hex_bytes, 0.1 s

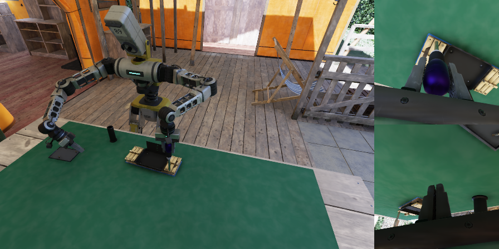R -590 779 812, 58 81 5, -45 26 85, 2. L -79 670 708, 0 100 0, -100 0 10, 35. Base. Camera 852, 1 59 81, 100 -2 0

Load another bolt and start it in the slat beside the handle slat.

76E7D286A83C746980FEE7FD8067FA800800800FFF800800800
